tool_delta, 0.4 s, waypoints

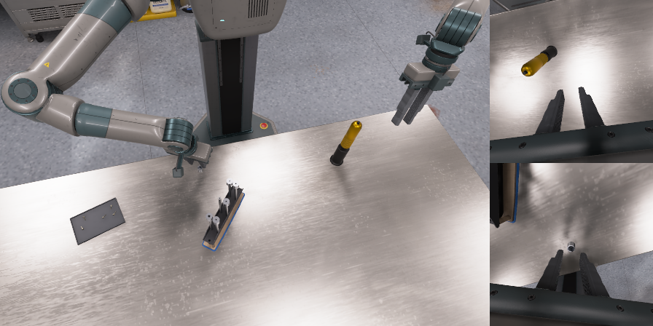R -132 863 498, 7 97 25, -96 0 27, 34. L 470 660 532, -7 97 -24, 96 13 23, 30. Camera 922, 2 87 50, 100 -3 0

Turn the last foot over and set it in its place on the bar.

R512500527500447499500 L500500500
